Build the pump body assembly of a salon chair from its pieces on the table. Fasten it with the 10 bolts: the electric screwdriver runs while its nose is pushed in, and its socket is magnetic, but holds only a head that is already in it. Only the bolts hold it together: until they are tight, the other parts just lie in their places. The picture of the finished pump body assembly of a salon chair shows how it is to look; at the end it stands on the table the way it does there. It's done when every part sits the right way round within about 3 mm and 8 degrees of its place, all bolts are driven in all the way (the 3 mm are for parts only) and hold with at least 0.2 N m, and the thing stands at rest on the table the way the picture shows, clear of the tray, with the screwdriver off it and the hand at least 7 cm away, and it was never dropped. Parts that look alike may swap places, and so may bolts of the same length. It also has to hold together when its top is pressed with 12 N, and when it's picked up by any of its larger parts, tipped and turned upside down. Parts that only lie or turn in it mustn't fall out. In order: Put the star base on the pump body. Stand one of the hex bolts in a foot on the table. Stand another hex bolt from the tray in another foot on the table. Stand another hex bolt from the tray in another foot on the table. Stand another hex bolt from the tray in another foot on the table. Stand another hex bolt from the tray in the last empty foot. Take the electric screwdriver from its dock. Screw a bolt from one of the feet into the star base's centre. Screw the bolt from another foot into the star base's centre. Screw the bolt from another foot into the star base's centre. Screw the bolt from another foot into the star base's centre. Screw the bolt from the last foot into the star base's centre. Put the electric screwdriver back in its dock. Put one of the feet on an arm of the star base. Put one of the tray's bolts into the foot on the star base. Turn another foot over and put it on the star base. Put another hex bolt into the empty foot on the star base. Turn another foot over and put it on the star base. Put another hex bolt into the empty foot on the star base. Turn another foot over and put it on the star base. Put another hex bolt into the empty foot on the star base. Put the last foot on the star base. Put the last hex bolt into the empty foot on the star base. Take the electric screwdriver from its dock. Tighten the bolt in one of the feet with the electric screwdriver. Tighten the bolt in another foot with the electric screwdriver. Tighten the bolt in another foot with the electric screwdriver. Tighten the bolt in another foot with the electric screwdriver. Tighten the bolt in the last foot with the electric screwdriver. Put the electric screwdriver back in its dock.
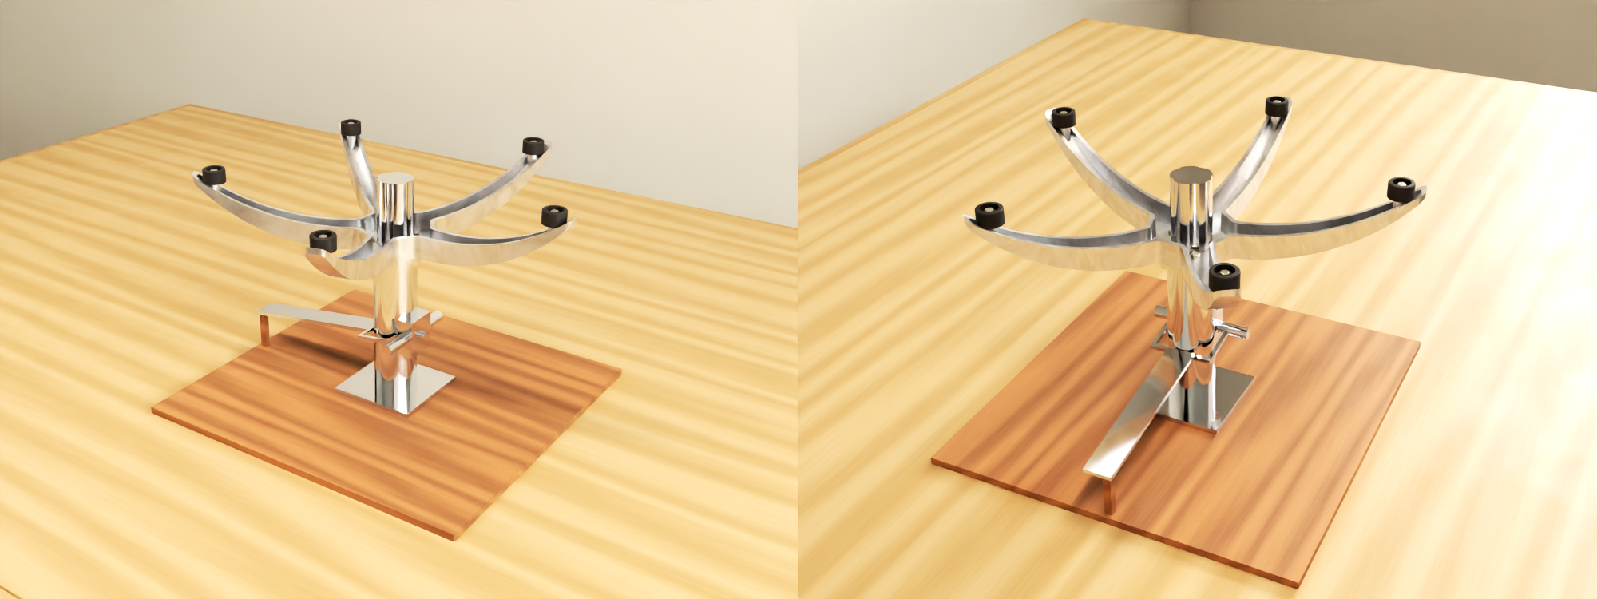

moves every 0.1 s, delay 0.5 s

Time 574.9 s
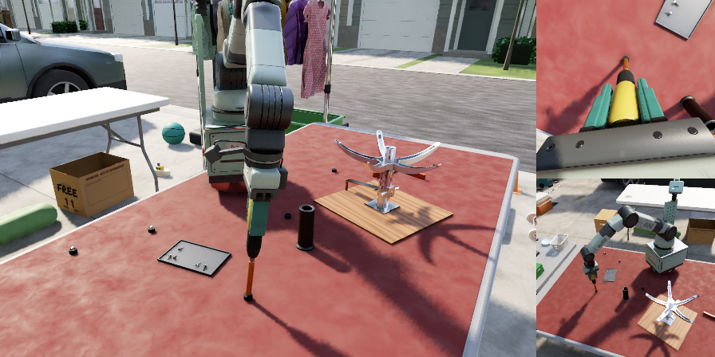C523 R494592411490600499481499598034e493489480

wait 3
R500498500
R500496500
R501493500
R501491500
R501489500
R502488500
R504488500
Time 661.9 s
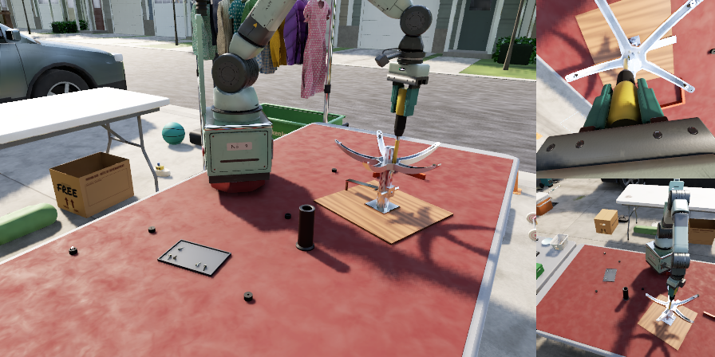C523 R591559509499600500448499586034e524463538

R480485493500502500500
R469493490500503500500
R460500488500504500500
R452506487500505501500
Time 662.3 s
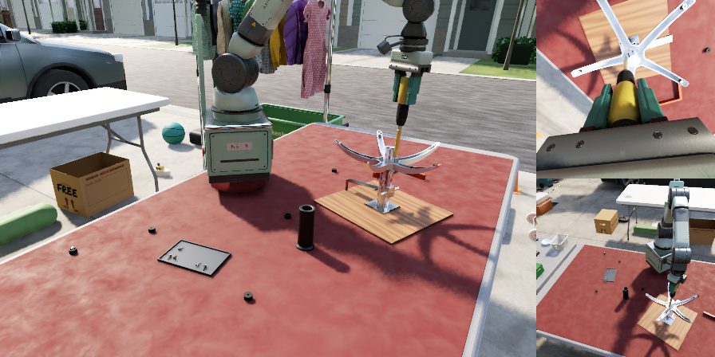C523 R591550509499600501448499586034e522461538

R449508486500505501500
R448509486499504500500
R447509486499505500500
R448508487500505501500
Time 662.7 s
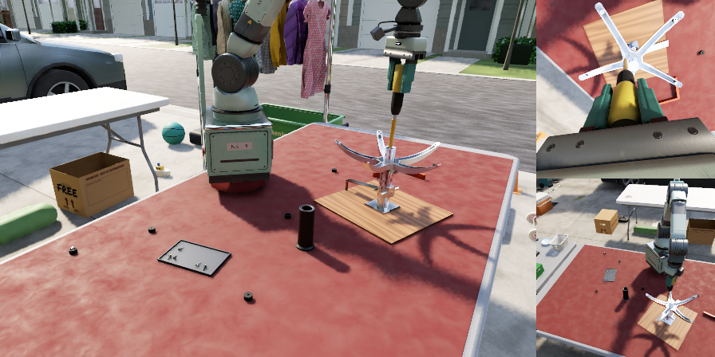C523 R584543506499600500451499587034e515457539

R448507487500505501500
R450507488500505500500
R449509488500505500500
R450509487500505501500
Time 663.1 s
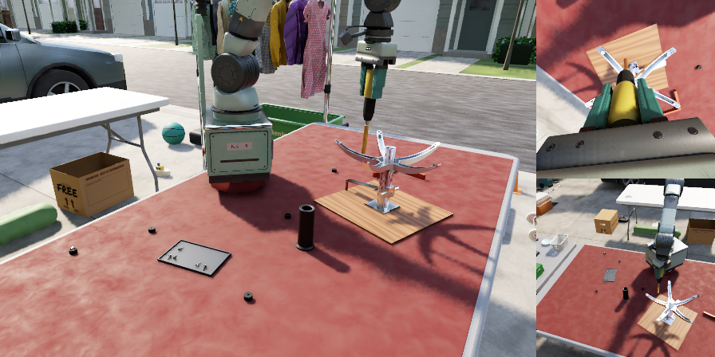C523 R563547500499600500456500590034e503452541

R449509487500505501500
R450508487500505501500
R449508487500505500500
R447508486500505500500
